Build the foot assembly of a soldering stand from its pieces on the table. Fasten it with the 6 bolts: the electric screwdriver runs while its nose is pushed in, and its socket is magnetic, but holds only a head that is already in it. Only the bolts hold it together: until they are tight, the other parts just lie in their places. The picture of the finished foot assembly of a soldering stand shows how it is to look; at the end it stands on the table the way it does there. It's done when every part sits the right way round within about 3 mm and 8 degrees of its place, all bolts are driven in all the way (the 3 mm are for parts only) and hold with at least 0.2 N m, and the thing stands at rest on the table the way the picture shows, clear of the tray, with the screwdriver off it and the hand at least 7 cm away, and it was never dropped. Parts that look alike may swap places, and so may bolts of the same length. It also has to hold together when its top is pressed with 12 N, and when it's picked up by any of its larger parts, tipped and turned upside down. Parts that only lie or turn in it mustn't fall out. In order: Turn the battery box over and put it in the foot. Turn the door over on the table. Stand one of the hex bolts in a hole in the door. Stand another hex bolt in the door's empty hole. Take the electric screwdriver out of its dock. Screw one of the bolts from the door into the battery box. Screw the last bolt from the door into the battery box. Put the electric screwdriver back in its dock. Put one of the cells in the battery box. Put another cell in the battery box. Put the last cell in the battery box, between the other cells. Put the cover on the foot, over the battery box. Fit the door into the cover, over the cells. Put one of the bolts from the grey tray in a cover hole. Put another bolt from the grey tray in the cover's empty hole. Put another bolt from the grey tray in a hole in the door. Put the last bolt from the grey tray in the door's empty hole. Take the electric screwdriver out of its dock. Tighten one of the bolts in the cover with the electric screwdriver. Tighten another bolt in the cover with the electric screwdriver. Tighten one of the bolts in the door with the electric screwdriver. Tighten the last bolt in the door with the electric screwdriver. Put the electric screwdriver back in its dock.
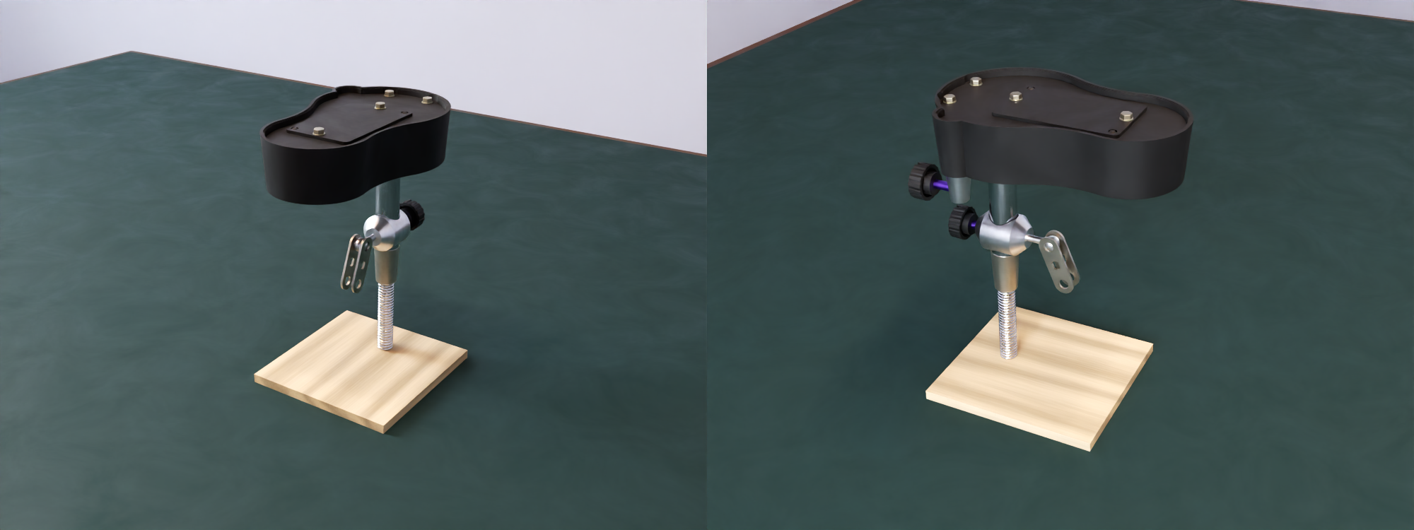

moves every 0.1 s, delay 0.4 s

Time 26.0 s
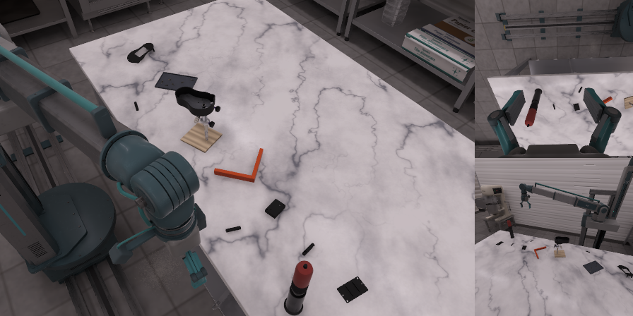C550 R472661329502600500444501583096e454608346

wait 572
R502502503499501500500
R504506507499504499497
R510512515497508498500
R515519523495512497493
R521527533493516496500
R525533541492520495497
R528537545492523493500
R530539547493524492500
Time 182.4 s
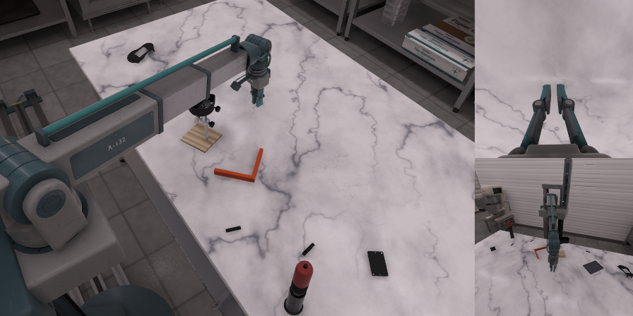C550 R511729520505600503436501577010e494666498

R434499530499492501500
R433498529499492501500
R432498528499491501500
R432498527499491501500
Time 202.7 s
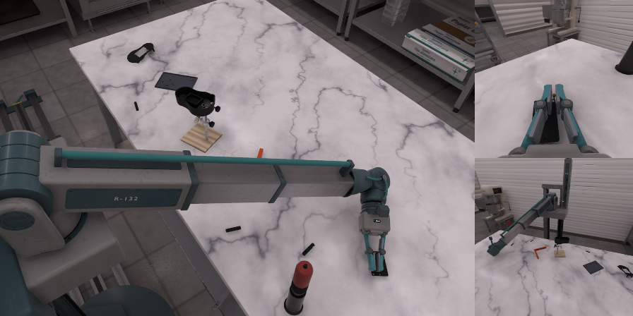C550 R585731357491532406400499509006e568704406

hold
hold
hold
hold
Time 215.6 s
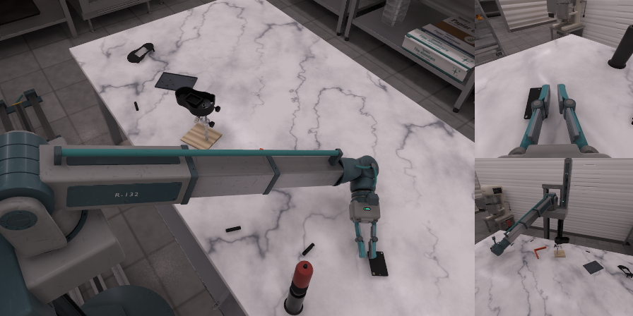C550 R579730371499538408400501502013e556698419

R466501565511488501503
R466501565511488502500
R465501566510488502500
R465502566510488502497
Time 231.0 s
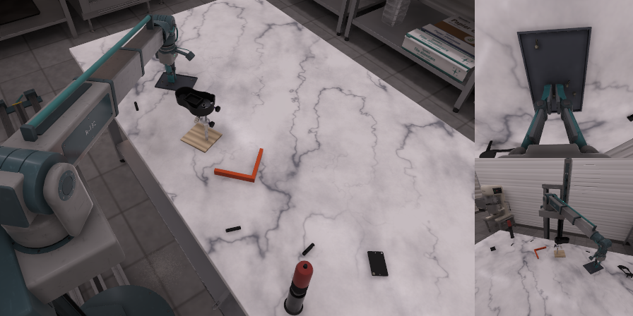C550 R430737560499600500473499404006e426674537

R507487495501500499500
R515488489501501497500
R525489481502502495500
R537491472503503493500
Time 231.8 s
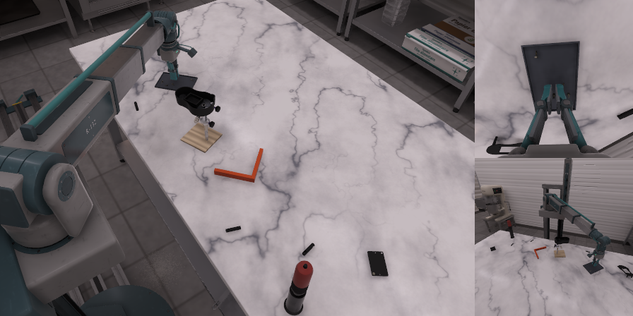C550 R436731555503600501472502404006e430668531

R559494453503504488500
R560495454502504488500
R560495455502505488500
R559494456501505488500
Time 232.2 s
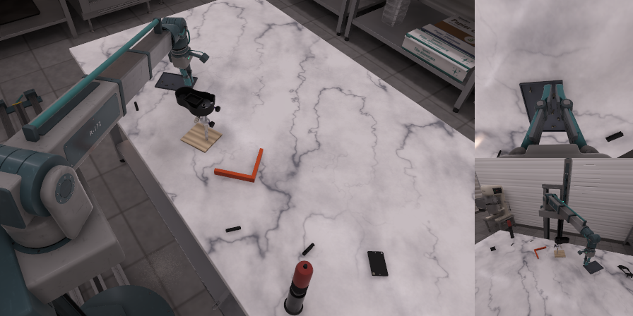C550 R453729542513599505468509406006e439666516

R559493456501505487500
R558492455500505487500
R558492455500505487500
R558492454499505488500
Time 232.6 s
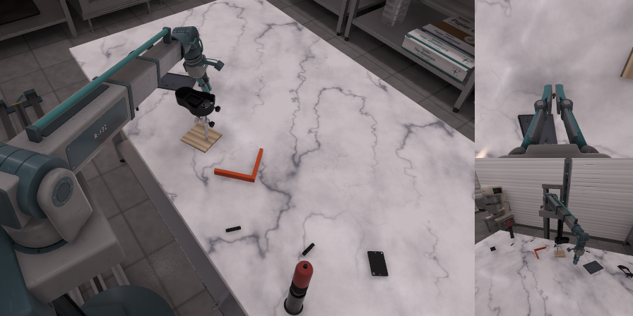C550 R472727528526596506465515407006e448666502

R558492454499504488500
R558492453498504488500
R559492454497505488500
R559492454496505488500
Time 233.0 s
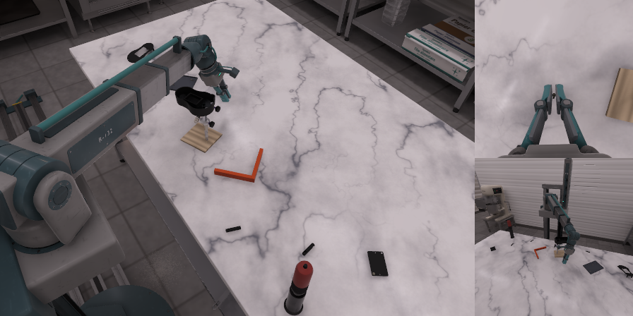C550 R490725514538592505463520409006e457666490

R559493455496505488500
R558495453496504488500
R556497451495504488500
R553498447495504489500
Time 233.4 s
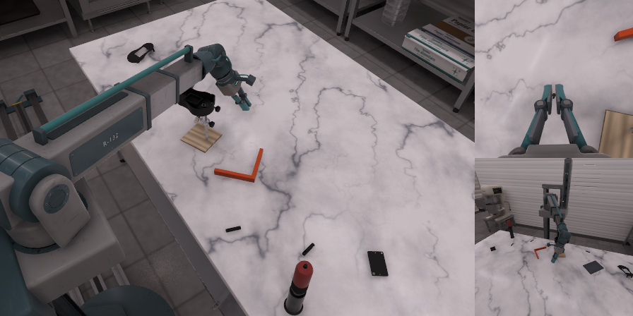C550 R508722500549587501461523411006e467666479

R549500445494504489500
R545502441494505489500
R542504438493505490500
R540505436493505490500
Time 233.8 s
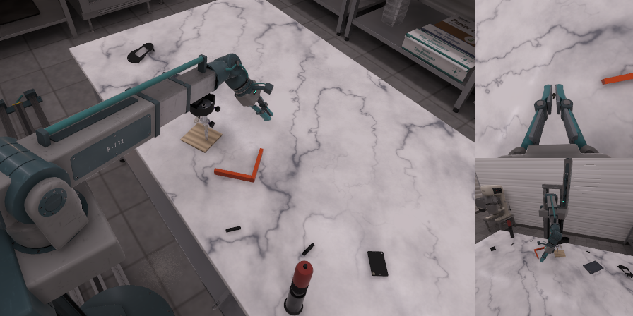C550 R525721485559580494460523411006e477669469

R539504435492504490500
R538504435492504491500
R538504434491504491500
R538505434491505492500
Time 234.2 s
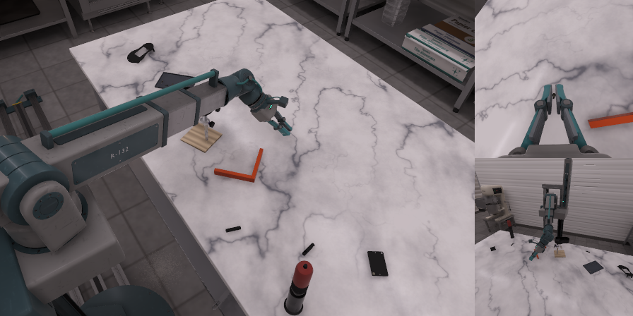C550 R539722467567573486458522412006e484673457

R538506433490505492500
R538506434490505492500
R538505435490504492500
R537505436490504493500
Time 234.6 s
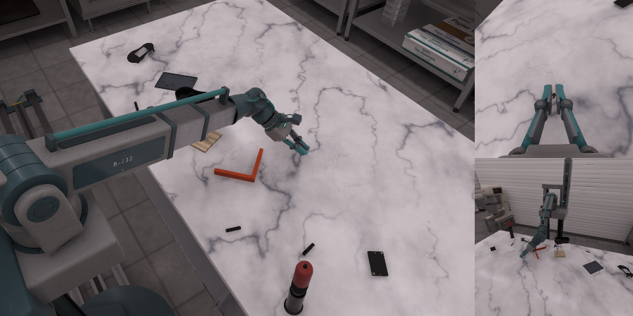C550 R551723447573565477457518412006e491678444

R536506437489504494500
R536506437489504494500
R536506436488504495500
R537505435488504495500
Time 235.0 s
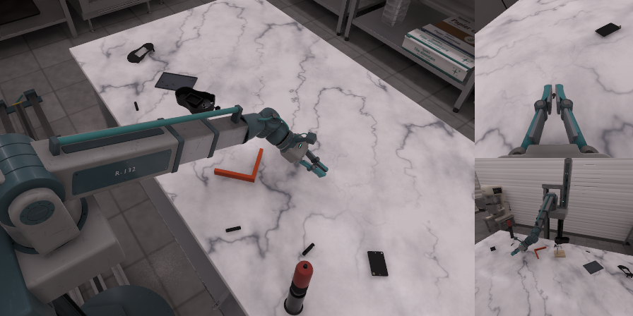C550 R563725426576556468454512412006e499684432

R537505435488504496500
R537506436488504496500
R537506437488503496500
R537506438488503497500
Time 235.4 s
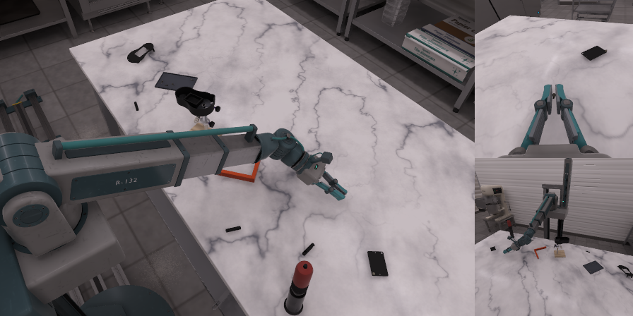C550 R574726407578547458451505413006e508690420

R535506443489503497500
R529508451490502498500
R521509462492502499500
R513509475
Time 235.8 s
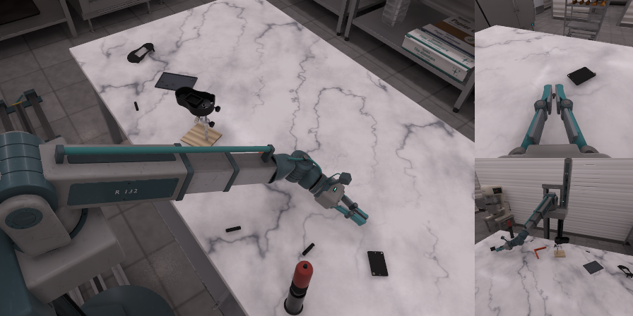C550 R585728387578538450448496415006e519696407

R508508487
hold
hold
R500502500
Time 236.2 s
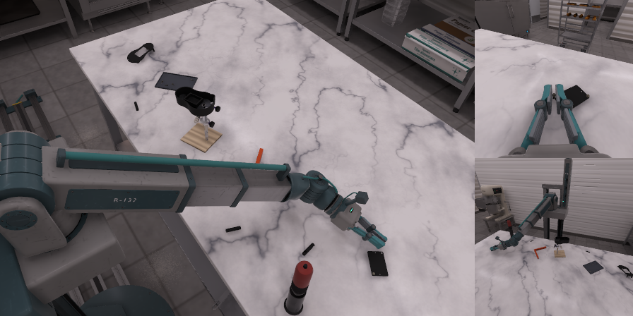C550 R593731374577533445446489417006e526701399

R500501500
hold
hold
hold
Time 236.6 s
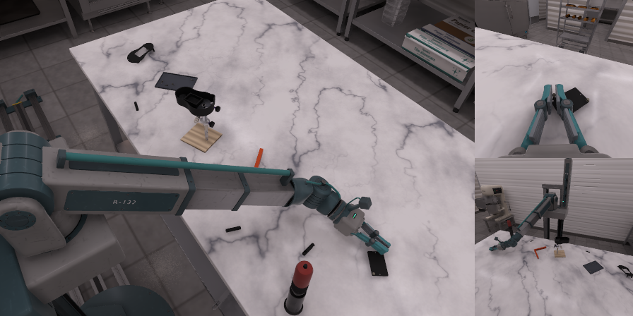C550 R594732372577532445445488417006e528703398

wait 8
R500500501499500500500
hold
R501500501498499501500
R501500501498499501500
hold
hold
R500500501499500500500
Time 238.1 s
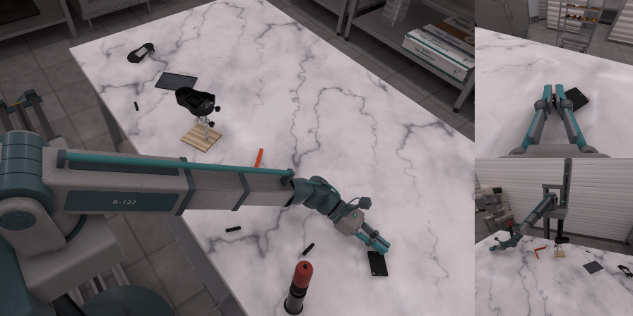C550 R594732373577532445445488417006e528703398

hold
hold
hold
hold
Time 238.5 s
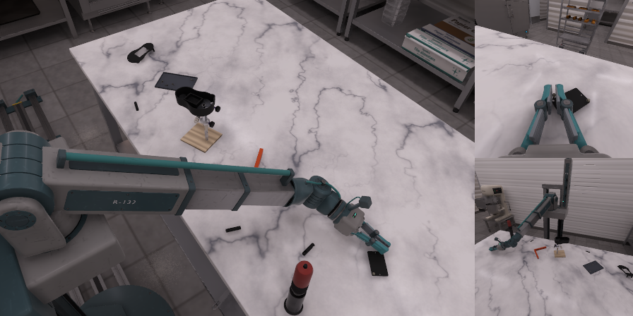C550 R594732373577532445446486417006e528703398

hold
R500502500
R500504500
R500507500
R500508500
R500507500
hold
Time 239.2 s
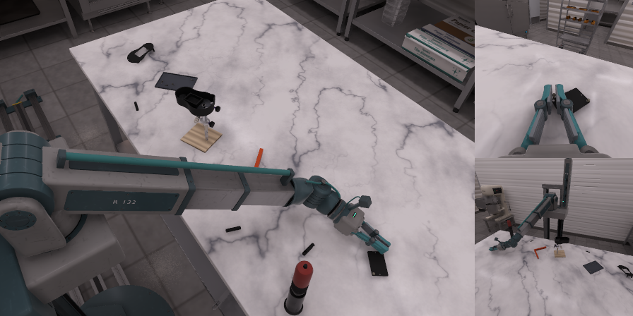C550 R594732373577531444446485417006e528704399

hold
hold
hold
hold
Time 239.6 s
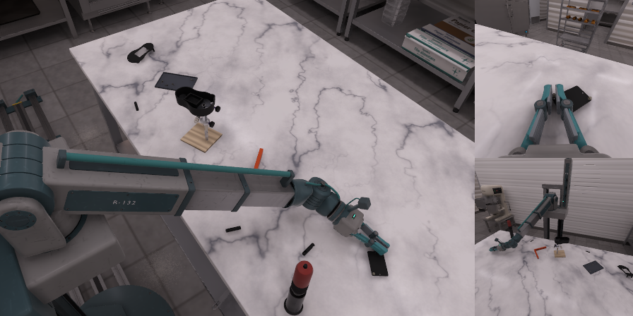C550 R594734373577531444446485417006e528706399

hold
hold
hold
hold
hold
hold
hold
R500500500500500500515
R500500500500500500507
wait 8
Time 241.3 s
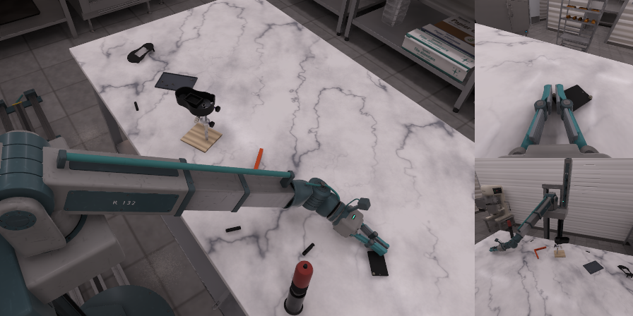C550 R594735373577531444446485417006e528706399

hold
hold
hold
hold
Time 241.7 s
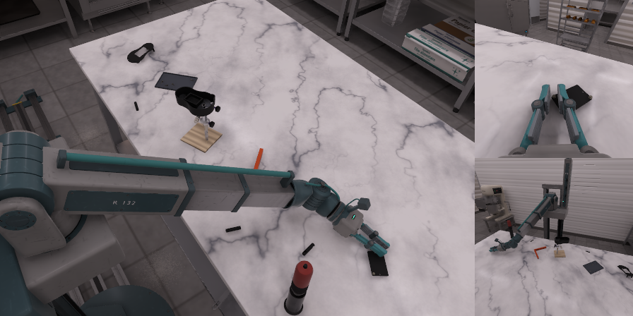C550 R594735373577531444446485417013e528706399

hold
hold
hold
hold
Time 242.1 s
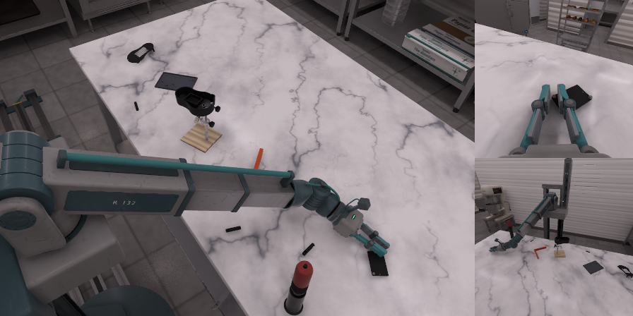C550 R594735373577531444446485417013e528706399

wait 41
R500499500
R500498500
R500495500
R500492500500500500504
R498486499502501500500
R495481497504502500506
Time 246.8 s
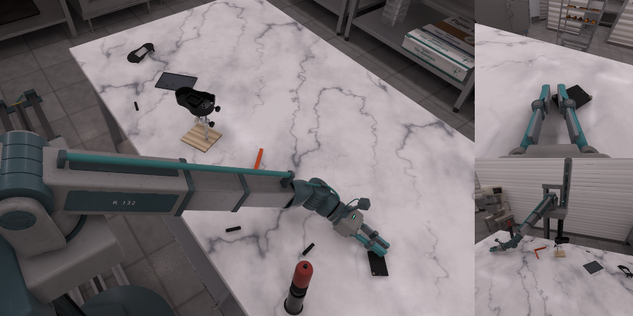C550 R594735373577531444446485417013e528705399

R489474492508506500500
R483468488513509500508
R474460483519514501500
R467453480524517501508
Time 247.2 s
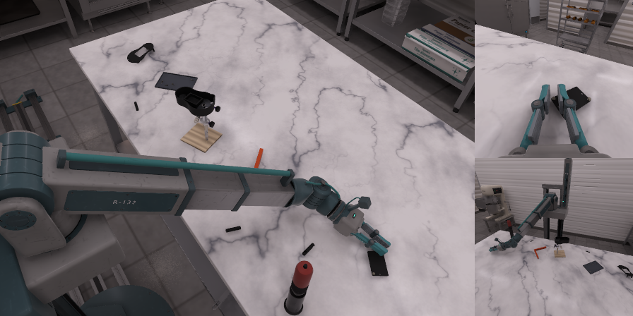C550 R594732373577532444446486417019e528702398

R462449478527520502500
R460447476529521502507
R459446475529522503500
R460444475529522503508
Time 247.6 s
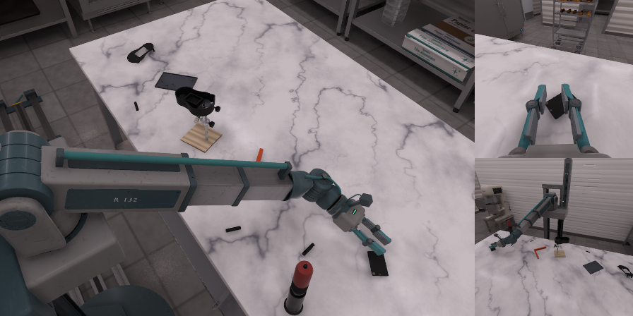C550 R588722369571540442438497422030e524687396

R459443476528523504500
R460443477527523504508
R459444477527523505500
R459446477527523506506
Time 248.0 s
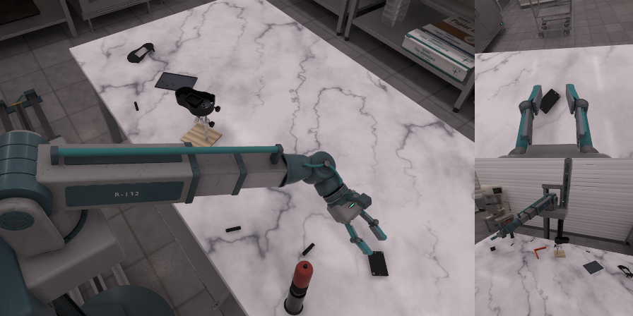C550 R575704361555561443420519443051e519663388

R458448477527523506500
R457452476527524507500
R455462475528526509503
R452473473529528511500
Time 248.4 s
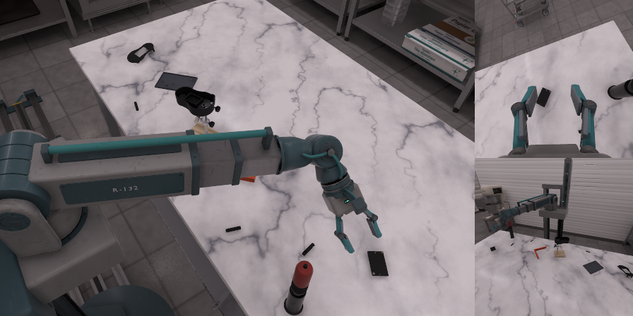C550 R564688355541577451410527467062e515640377

R450488471530528512500
R451499470529527512500
R457509474526524512500
R466513479520519510500
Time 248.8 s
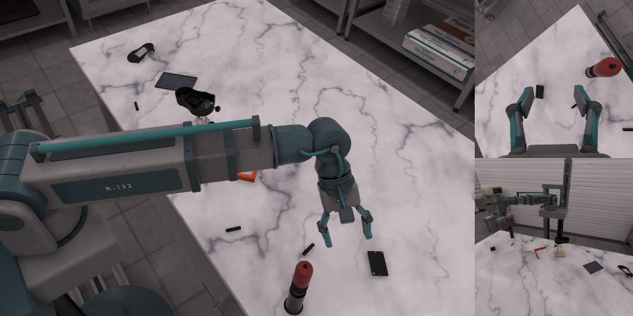C550 R550675348524591467403525499070e511622363

R478513487514512507500
R487512492508507504500
hold
R498505498
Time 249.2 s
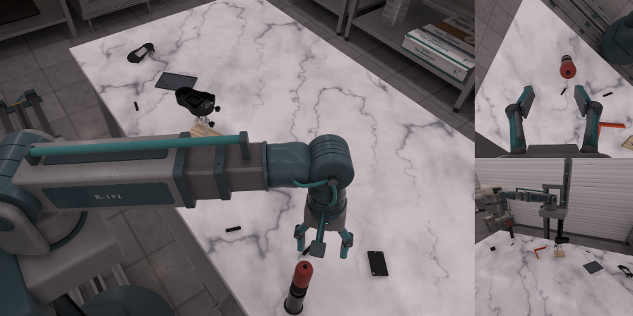C550 R536674339507599492405509531070e507620345

hold
R500501500
hold
hold
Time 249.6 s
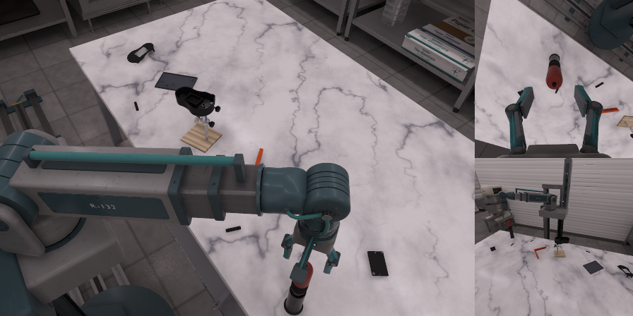C550 R531677337502600502408501540070e506622340

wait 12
R500501500
R500505500
R500511500500500500494
R500521500
R500530501500500500486
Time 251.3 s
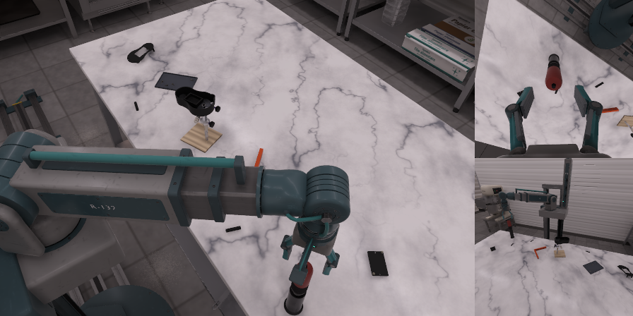C550 R531678337502600502408501540070e506622340

R500538500
R500540500500500500496
R500537499
R500530499
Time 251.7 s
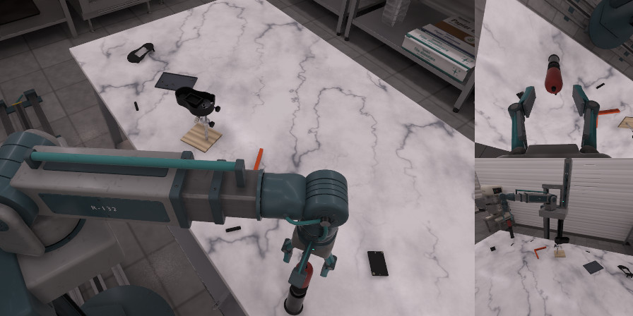C550 R531683337502600502408501540055e506627340

R500520499
R500512500
hold
R500502500
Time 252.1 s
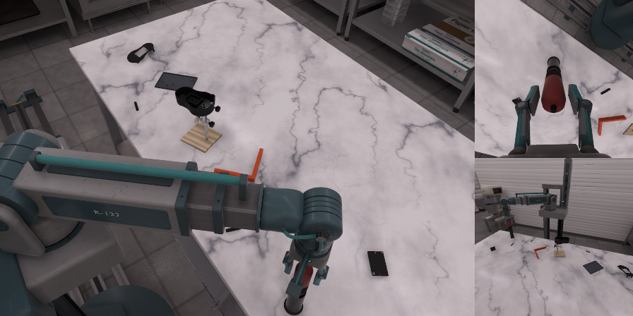C550 R531694337502600502408501540051e506636340

hold
hold
hold
hold
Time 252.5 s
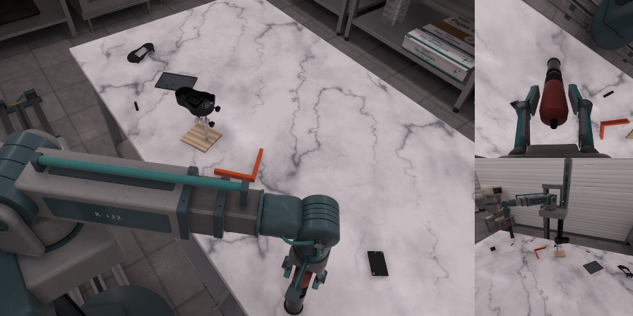C550 R531697337502600502408501540051e506638340

hold
hold
hold
R500500500500500500460
R500500500500500500460
R500500500500500500460
R500500500500500500460
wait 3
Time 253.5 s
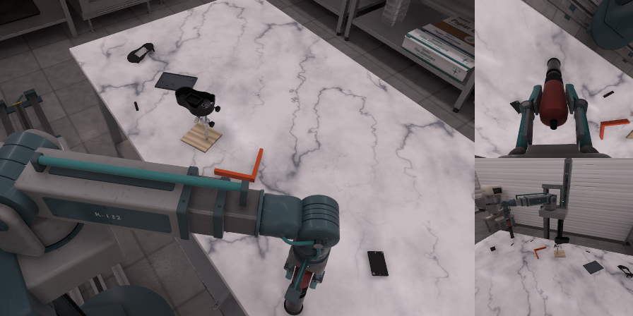C550 R531697337502600502408501540037e506638340

hold
hold
hold
hold
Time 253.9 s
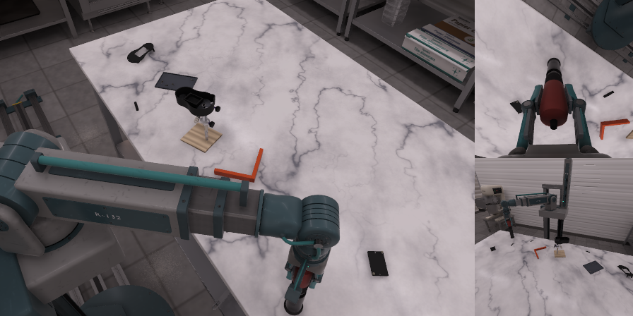C550 R531697337502600502408501540037e506638340

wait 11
R500497500
R501493501
R501484501
R500474501
R500464500
R500457500
R500452499
R501450499
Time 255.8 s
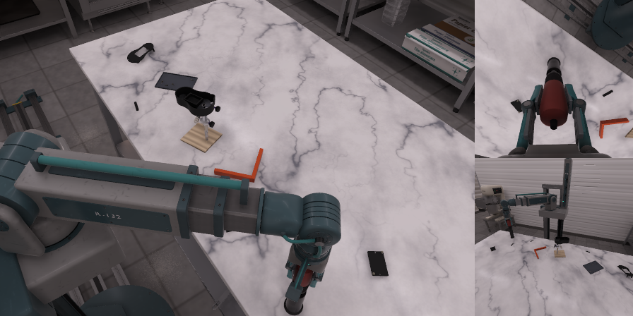C550 R531694337502600502408501540037e506636340

R501451499499500500500
R502453500498499500500
R506460503493497501500
R511468507487494502500
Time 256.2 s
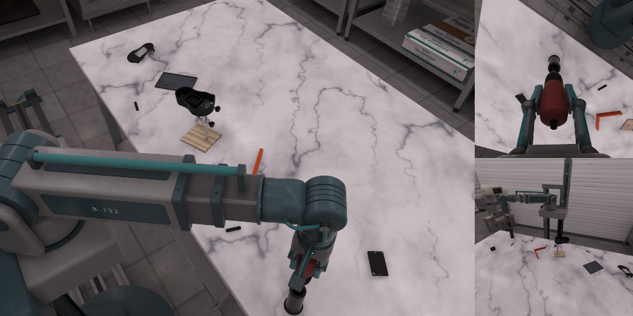C550 R532680337502600502408501540037e506625340

R520481511478491503500
R528492514471487504500
R536501517464485506500
R541507519459483507500
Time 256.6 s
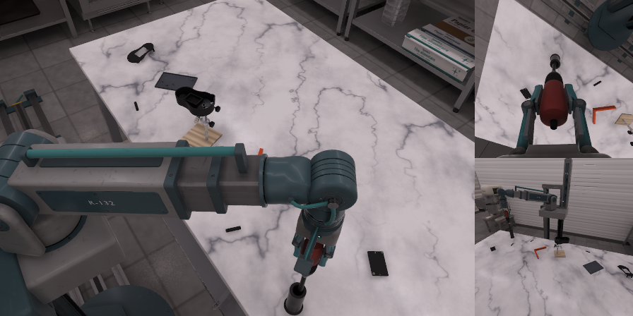C550 R533668337501600496407503537037e508614343

R544509521456483508500
R545509522455483509500
R546508523455484510500
R547508524455485511500
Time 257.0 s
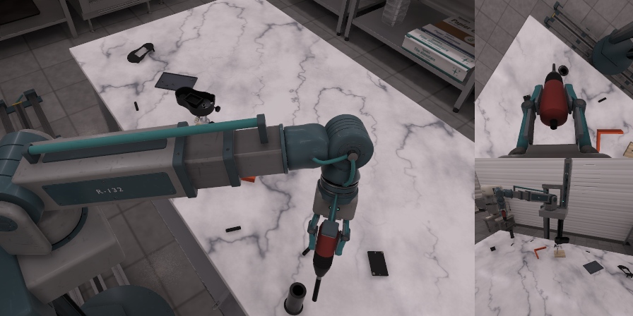C550 R542667341498593462403507522037e519617362

R547509525454486511500
R546510527454487511500
R542510526457489511500
R538508523460492510500
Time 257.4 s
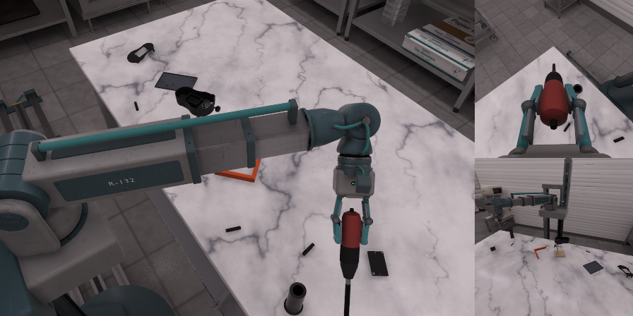C550 R556670347500565424400502502037e532633386

R531505518468494508500
R524503513476496506500
R515502508485498504500
R508500504492499502500
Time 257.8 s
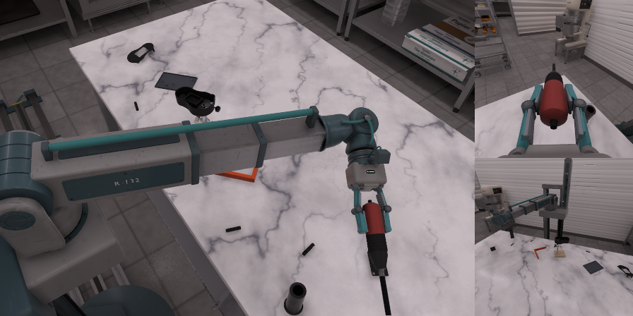C550 R570673354505524403401488492037e543656403

hold
hold
hold
hold
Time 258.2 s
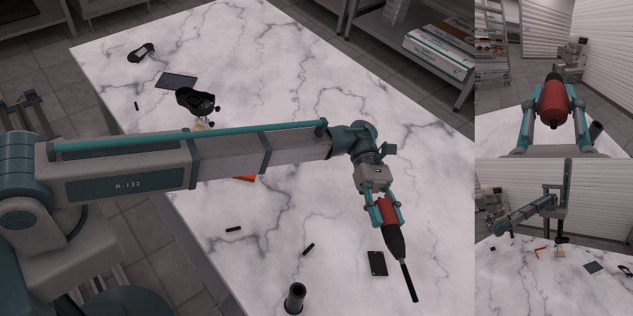C550 R576674357508504400402481492037e548667407

R500499500499500500500
hold
hold
hold
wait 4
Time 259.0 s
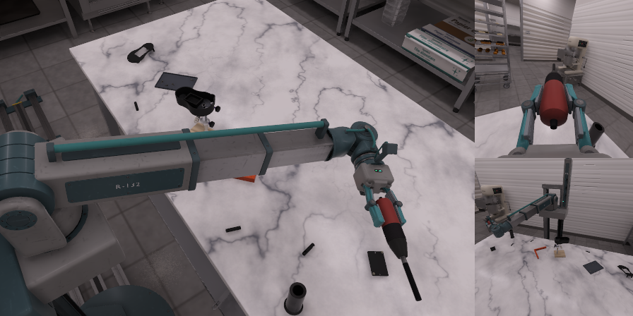C550 R576673357508503400402481492037e548667407

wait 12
R500501499503500499500
R501502499508500497500
R503505498516501495500
R505507498524502493500
R507510498533504492500
R509511498539505490500
R509512499543507490500
R509512500545508490500
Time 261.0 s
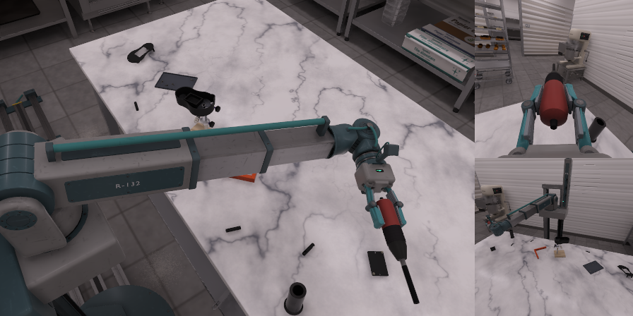C550 R577675356507516402402486490037e549662406

R509512500546509491500
R509512500546510491500
R510511500545512492500
R510511500545513494500
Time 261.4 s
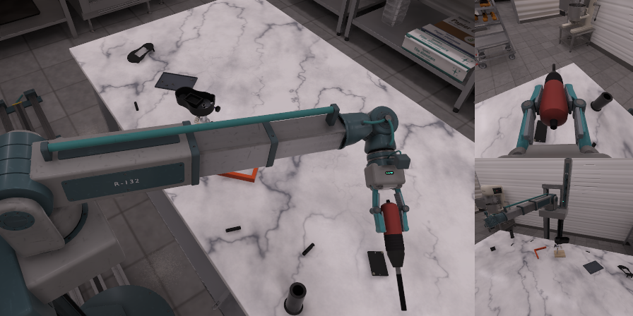C550 R580680356505556417400500494037e553646398

R510510500544513496500
R509510500542513497500
R508509500536511498500
R506509501529509499500
